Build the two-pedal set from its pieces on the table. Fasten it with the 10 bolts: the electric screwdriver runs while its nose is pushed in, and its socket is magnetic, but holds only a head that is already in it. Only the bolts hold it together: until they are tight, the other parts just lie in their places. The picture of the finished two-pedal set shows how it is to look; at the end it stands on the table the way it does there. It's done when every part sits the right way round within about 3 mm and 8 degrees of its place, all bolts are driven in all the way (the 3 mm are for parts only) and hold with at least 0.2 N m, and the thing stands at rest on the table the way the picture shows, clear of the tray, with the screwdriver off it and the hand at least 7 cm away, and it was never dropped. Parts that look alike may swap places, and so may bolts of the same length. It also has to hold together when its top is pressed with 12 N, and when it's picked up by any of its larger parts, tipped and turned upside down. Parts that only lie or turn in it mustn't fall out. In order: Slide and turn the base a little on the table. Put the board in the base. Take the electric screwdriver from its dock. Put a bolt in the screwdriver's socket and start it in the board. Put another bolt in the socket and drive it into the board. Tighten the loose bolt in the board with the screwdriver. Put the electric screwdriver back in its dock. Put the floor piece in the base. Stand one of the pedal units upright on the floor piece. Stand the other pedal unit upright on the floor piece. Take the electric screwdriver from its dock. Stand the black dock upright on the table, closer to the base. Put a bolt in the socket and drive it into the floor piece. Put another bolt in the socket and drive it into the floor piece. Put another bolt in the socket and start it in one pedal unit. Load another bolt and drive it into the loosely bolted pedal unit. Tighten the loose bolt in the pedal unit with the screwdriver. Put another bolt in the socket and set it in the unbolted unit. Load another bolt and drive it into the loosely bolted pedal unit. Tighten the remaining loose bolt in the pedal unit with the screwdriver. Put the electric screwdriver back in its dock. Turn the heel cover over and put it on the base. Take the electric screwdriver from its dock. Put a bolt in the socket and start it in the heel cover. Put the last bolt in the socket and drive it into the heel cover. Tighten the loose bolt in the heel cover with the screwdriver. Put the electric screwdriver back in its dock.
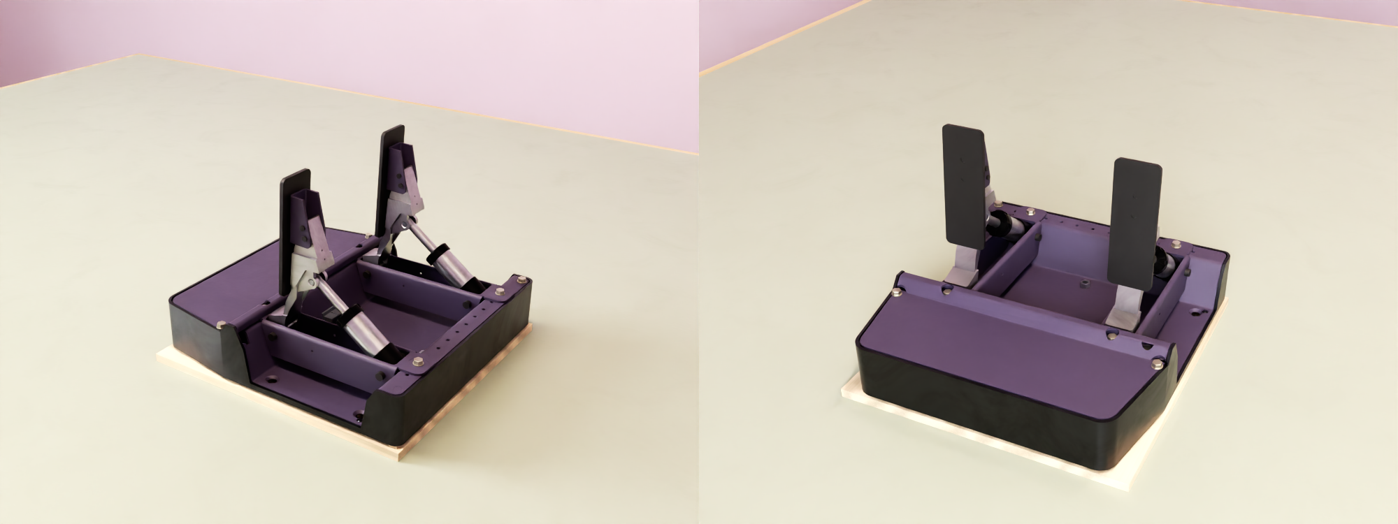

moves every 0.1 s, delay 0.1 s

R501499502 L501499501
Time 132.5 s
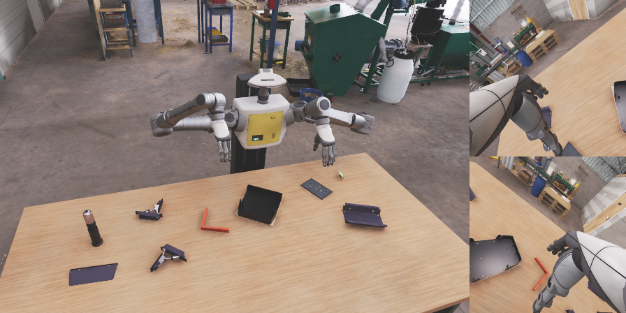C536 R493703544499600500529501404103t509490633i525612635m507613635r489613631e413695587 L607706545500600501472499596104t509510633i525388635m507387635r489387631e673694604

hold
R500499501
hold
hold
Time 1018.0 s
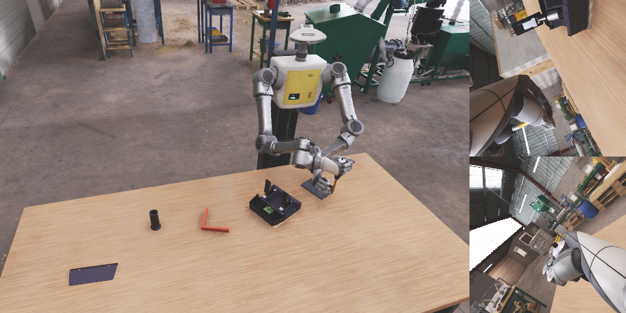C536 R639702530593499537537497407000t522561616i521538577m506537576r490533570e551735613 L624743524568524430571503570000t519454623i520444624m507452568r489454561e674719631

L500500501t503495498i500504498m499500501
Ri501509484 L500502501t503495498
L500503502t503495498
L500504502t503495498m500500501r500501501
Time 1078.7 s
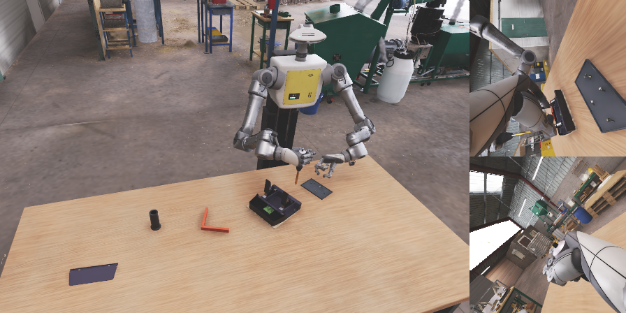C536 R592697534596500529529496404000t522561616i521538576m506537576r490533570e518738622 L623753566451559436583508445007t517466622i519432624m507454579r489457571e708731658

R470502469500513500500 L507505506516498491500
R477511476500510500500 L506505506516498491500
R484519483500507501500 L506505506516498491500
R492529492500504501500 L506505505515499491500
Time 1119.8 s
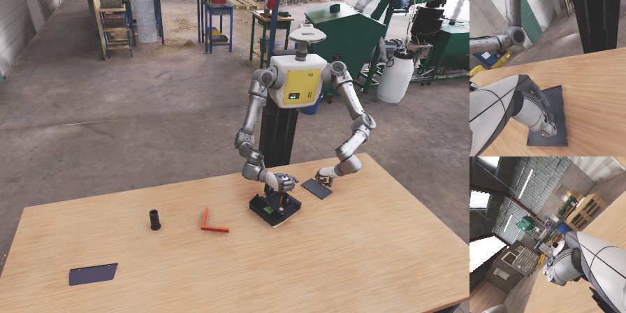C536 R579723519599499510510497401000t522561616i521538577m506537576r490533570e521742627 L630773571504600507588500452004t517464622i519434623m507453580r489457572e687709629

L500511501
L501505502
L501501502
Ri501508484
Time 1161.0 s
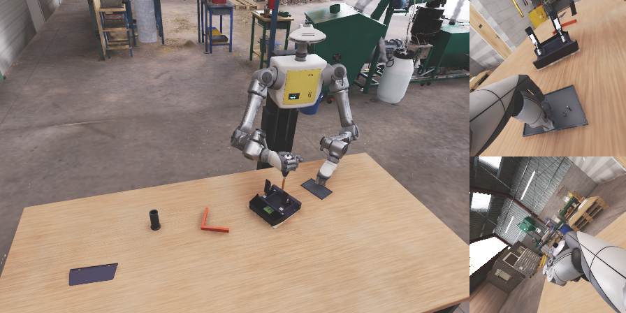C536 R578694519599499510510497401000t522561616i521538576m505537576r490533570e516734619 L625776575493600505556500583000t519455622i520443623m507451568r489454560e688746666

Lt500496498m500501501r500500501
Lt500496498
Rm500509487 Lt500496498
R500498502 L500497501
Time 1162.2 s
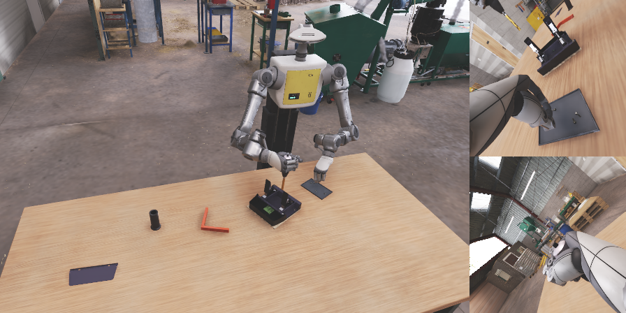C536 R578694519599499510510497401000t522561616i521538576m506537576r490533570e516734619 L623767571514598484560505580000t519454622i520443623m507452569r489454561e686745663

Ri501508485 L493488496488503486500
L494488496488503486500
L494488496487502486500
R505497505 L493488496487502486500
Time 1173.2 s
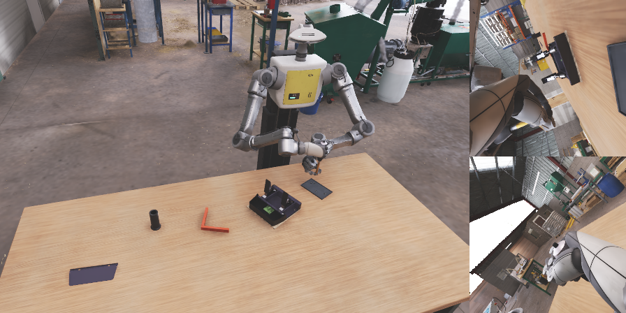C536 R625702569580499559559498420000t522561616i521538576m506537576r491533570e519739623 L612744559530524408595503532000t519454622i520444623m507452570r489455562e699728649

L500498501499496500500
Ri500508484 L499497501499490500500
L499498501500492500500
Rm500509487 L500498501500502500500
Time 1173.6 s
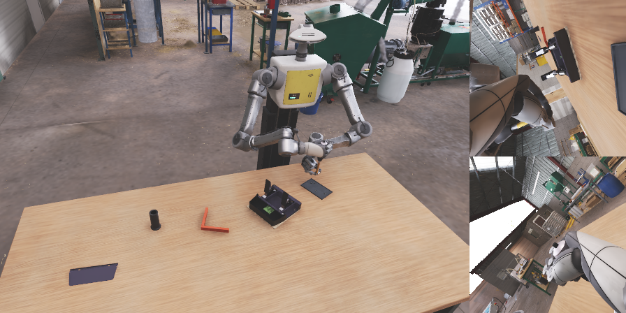C536 R625701569580499560559498420000t522561616i521538576m506537576r490533570e519739623 L612744559537524410592503539000t519454622i520444623m507452570r489455562e696730649

L502499502500512500500t500496498e521487500
L504498502500516500500
L503498502500511500500
L500498501500499500500
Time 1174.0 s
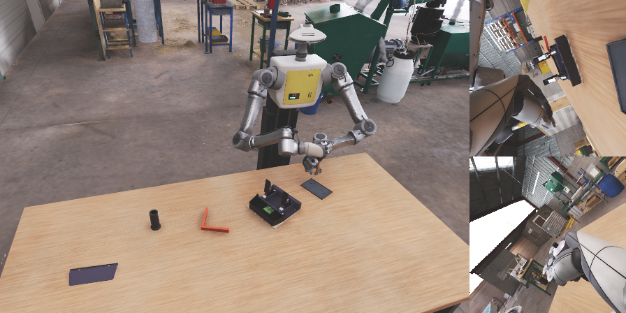C536 R625702569580499559559498420000t522561616i521538576m506537576r490533570e519739623 L613743559524524406597503525000t519454622i520444623m507452570r489455562e701727649

Ri501508484 L498498501500491500500i501505498
hold
Rm501509487 Lm500500499r500499499
Lt501495498
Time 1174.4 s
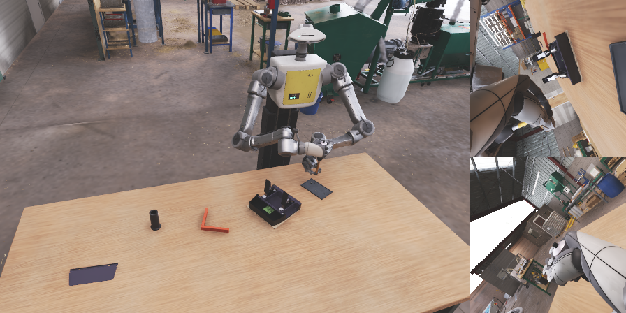C536 R625701569580499560559497420000t522561616i521538576m506537576r490533570e519739623 L612743559530524408595503532000t519454622i520444623m507452570r489455562e699728649

Li500505497
Rr498511489
L500499501
L500500501t501496499i501504498
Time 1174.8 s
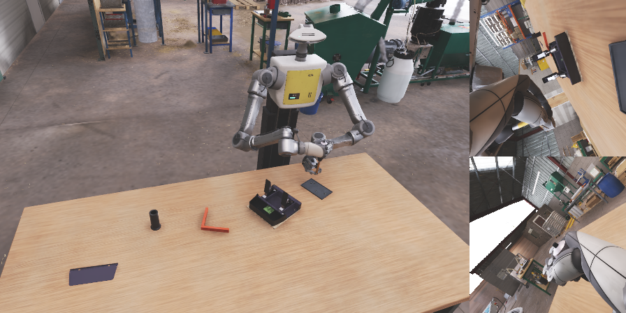C536 R625701569580499560560498420000t522561616i521538576m506537576r490533570e519739623 L612743559530524408595503532000t519454622i520444623m507452569r489454561e699728649

L500501501
Rm500509488 L501502501m500500501
L501503501
Rr499511490 L501504501r500501501
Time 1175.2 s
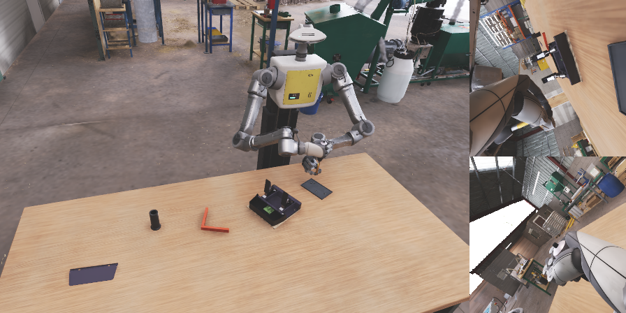C536 R625702569580499560560497420000t522561616i521538576m506537576r490533570e519739623 L612744559530524408595503532000t519454622i520444623m507452569r489454561e699728649

L500504502i500503498
L500503502i500504498
L500502501
L500498501
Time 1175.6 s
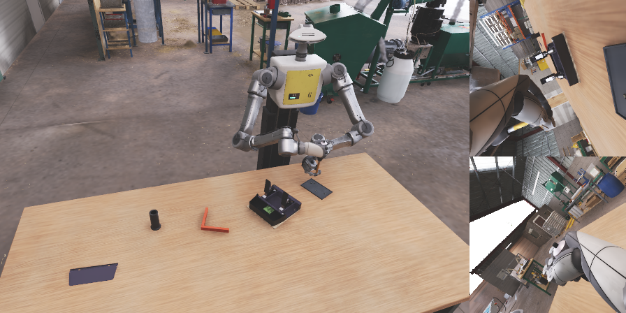C536 R625702569580499560559498420000t522561616i521538576m506537576r490533570e519739623 L612746559530524408595503532000t519454622i520444623m507452570r489455562e699730650

Rr500511489 Lm499500501
Rm500509487 L501498502
hold
hold
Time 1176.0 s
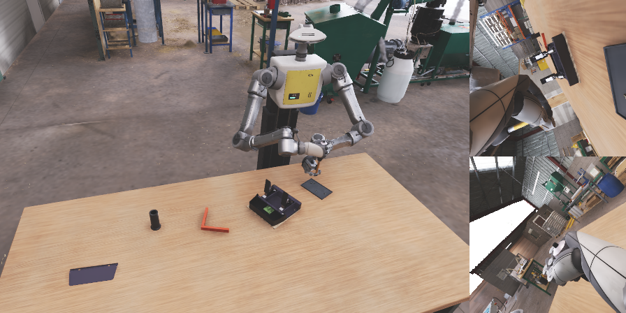C536 R625702569580499560559498420000t522561616i521538576m506537576r491533570e519739623 L612746559530524408595503532000t519454622i520444623m507452570r489455562e699729650

hold
hold
hold
hold
Rm499509488r499511490
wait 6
Rm500509487
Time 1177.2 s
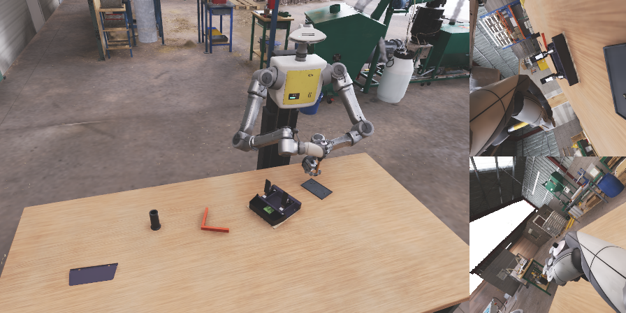C536 R625702569580499559559498420000t522561616i521538576m505537576r490533570e519739623 L612746559530524408595503532000t519454622i520444623m507452570r489455562e699730650

R500496502 L500498502
R500495501 L499498504
R497494498499502501500 L498497507
R494495494499505501500 L498497510
R489499487499510501500i502508484 L498497511500499501500
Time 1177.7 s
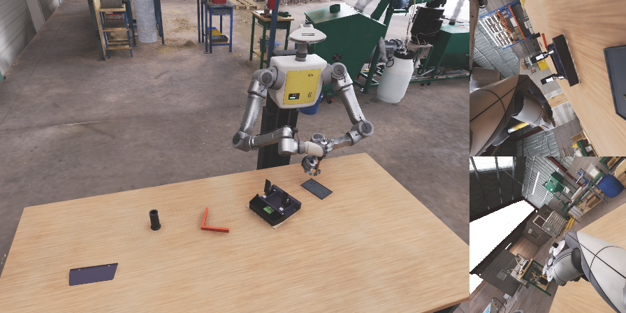C536 R624700568582500558558498419000t522561616i521538576m506537576r490533570e518739623 L612745561530524408595503532000t519454622i520444623m507452570r489455562e699730651

R485504482498513500500 L498498511501498503500
R482509478498516500500 L498500509503496506500t500500499i500500499m500500502r500501503
R481513475499518501500m500509488r498511489 L499501508504493508500t499507500i499493500r500501506
R480514474499519501500 L501503507505491511500t498511500i499489500m500501508r500501506
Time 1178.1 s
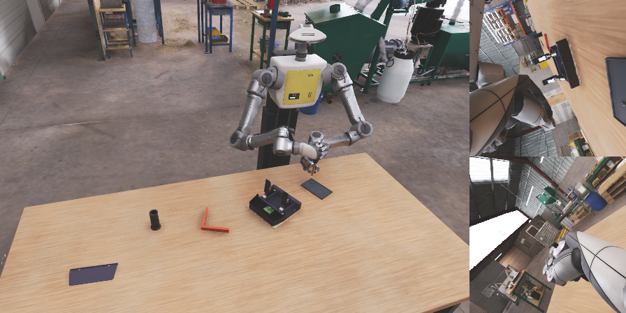C536 R617703559591500541541496409000t522561616i522538576m506537576r490533570e514741629 L611746564533529410593507536000t519454622i520443623m507452571r489455564e697733653

R480514474499519500500i501508484 L503504507506490513500r500501506
R481514474500519500500 L504504506507489513500t499506500
R482515474501519500500 L503505506507489513500m500500503e486512507
R483517476501518500500 L503505507506489514500
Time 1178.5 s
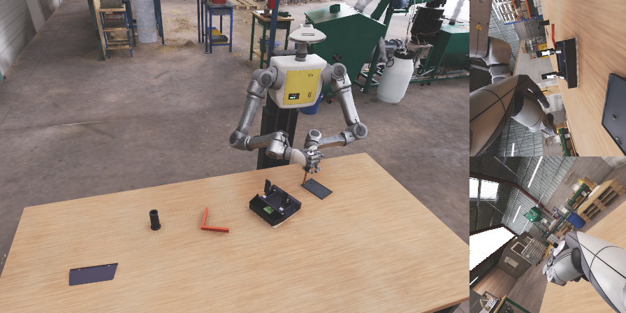C536 R610709548598501519519496402000t522561616i522538576m506537576r490533570e515745635 L612748567538542418586518549005t517465622i519433623m507453578r489457571e693738657

R485518479500516500500m501509487r499511490 L503504507506488514500
R489518485500512500500 L504505506506488513500m500499500
R493516490500508500500 L503505506506488513500
R497513496 L503505506506488513500
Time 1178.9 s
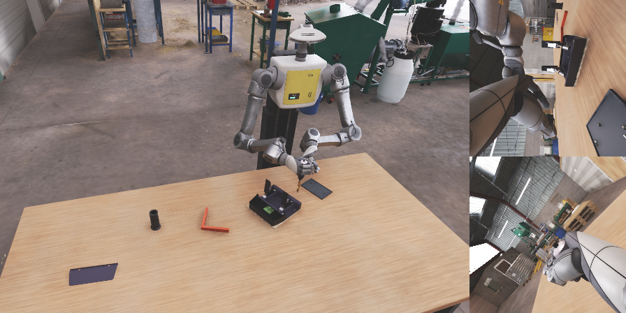C536 R603717538600500497497497400000t522561616i522538576m506537576r490533570e522751641 L614751569541558430572527564007t517466622i519433623m507453580r489457571e687744662

R499509500500502500500i500508485r500511490 L503504506506488513500
L504504506506488513500e485507506
R501499501500501501500 L504505506506488513500
R501498501 L504505506506488512500
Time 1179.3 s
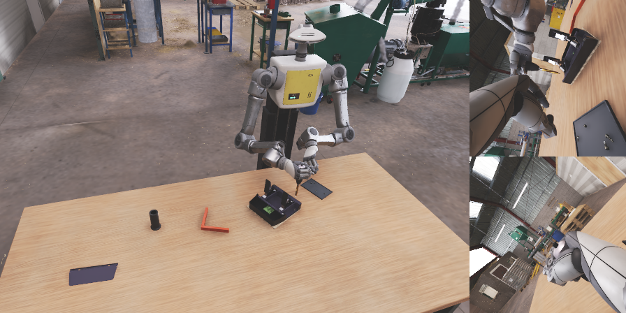C536 R602721537600499493493497400000t522561616i521538576m506537576r490533570e523752643 L615754572539572443553532578007t517466622i519433623m507453580r489457571e680748666

Rm500509488 L504505506506488512500
L504505506506488513500
L505505506506488512500
L505505505506487512500
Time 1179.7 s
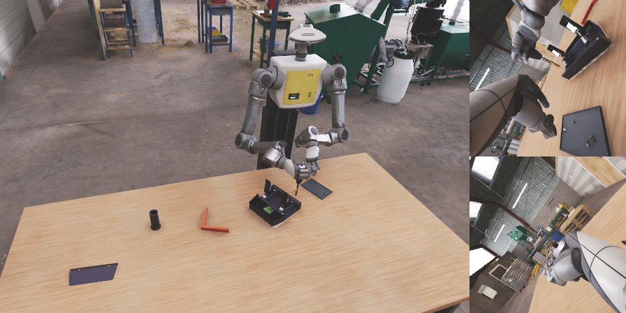C536 R602721537600499493493497400000t522561616i521538576m506537576r490533570e523752644 L617757574533584457533532589007t517466622i519433623m507453580r489457571e673752670

L504506505506487512500e490501500
Rr499511489 L504506506505487512500e499498495
L505505506505487512500e503497493
L505505506506487512500e502497494
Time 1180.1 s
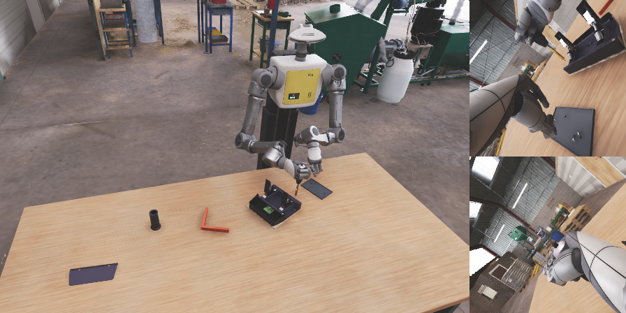C536 R602721537600499493493497400000t522561616i521538576m506537576r490533570e523752644 L618761576524593471510527596007t517466622i519433623m507453580r489457571e669753671

Ri501508484 L505505505506487512500e502496494
L505506505506487512500e501497495
L506506506506487511500
Rm499509487 L506506506506487511500
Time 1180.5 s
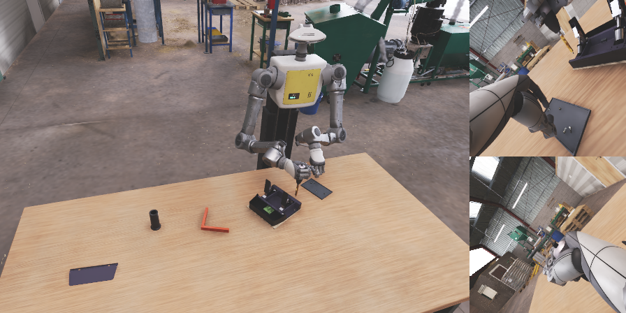C536 R602721537600499493493497400000t522561616i521538576m506537576r490533570e523752644 L620764579512598483488518598007t517466622i519433623m507453580r489457571e669752669

L505505506506487511500
L505505506506488510500
L505505506505490509500
L503503504503493506500
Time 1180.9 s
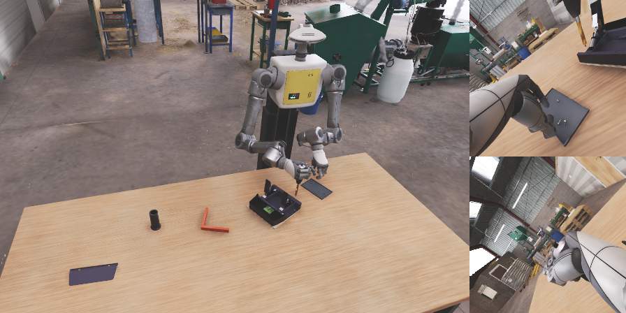C536 R602721537600499493493497400000t522561616i521538576m505537576r490533570e523752644 L621767581496600495466504594007t517466622i519433623m507453580r489457571e663754673

L502501503502495503500
Rm500509487 L501500502
hold
Rr499511490
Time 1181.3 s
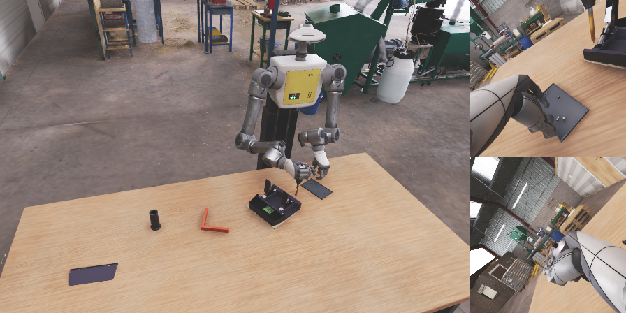C536 R602721537600499493493497400000t522561616i521538576m506537576r490533570e523752644 L622768582492600497461499592007t517466622i519433623m507453580r489457571e661754673

hold
hold
hold
Rm501509487
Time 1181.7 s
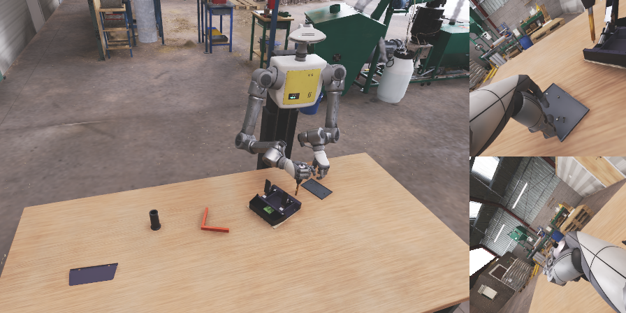C536 R602721537600499493493497400000t522561616i521538576m506537576r490533570e523752644 L622768582492600497461499592007t517466622i519433623m507453580r489457571e661754673

hold
hold
hold
hold
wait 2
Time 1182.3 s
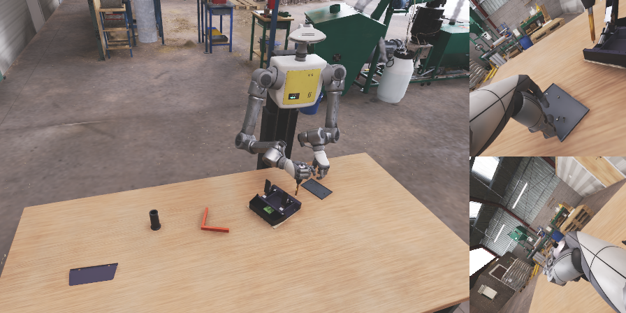C536 R602721537600499493493497400000t522561616i521538576m506537576r490533570e523752644 L622768582493600497461499592007t517466622i519433623m507453580r489457571e661754673

hold
hold
Rm500509488
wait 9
Rm499509487
hold
hold
hold
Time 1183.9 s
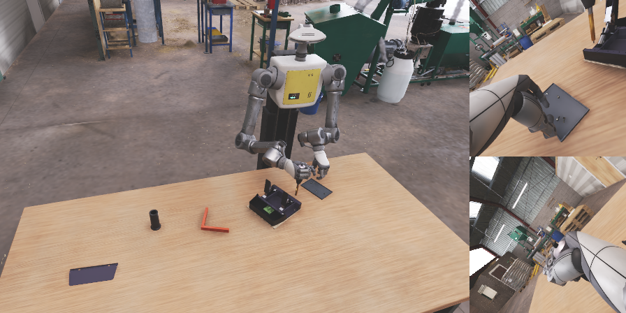C536 R602721537600499493493497400000t522561616i521538576m505537576r490533570e523752644 L622768582493600497461499592007t517466622i519433623m507453580r489457571e661754673

hold
Ri500508484
Rm500509487
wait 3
R501501502
R501506501m501509488
R500509501
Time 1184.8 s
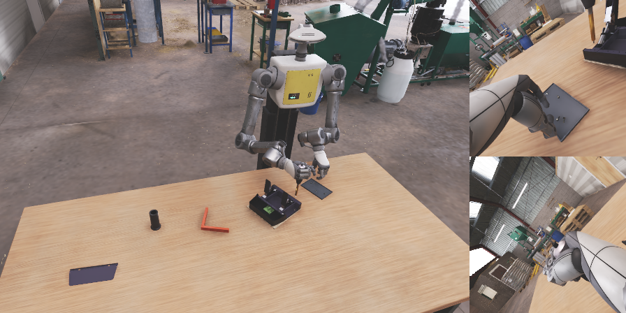C536 R602722537600499493493497400000t522561616i521538576m506537576r490533570e523752644 L622768582493600497461499592007t517466622i519433623m507453580r489457571e661754673

R500509501
R501507501
R501504502
R501502502
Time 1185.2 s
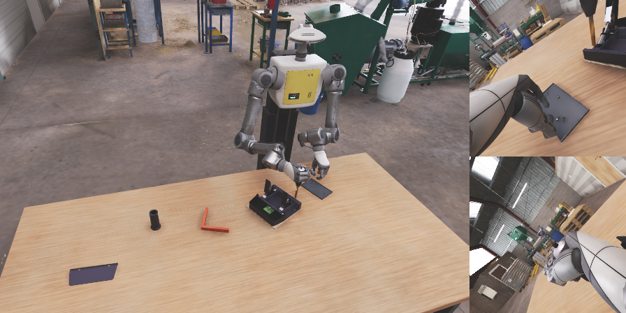C536 R602725536600499493493497400000t522561616i521538576m506537576r490533570e522752644 L622768582493600497461499592007t517466622i519433623m507453580r489457571e661754673

Ri501508484
hold
hold
hold
Rm500509487
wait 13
Rm499509487
hold
hold
hold
hold
Rm500509487
hold
hold
hold
hold
hold
Rm501509488
hold
hold
hold
hold
hold
hold
hold
R500498503m500509487
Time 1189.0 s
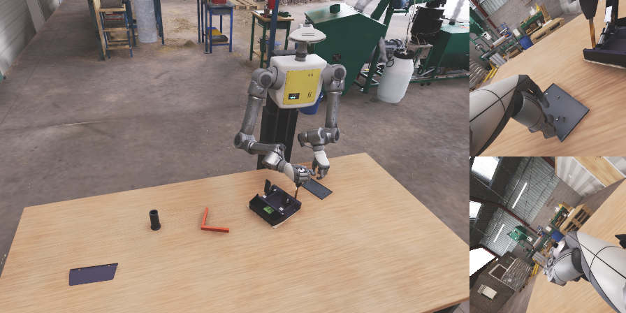C536 R602726537600499493493497400000t522561616i521538576m506537576r490533570e522752645 L622768582493600497461499592007t517466622i519433623m507453580r489457571e661754673

Rr500511489
hold
R501498501
hold
hold
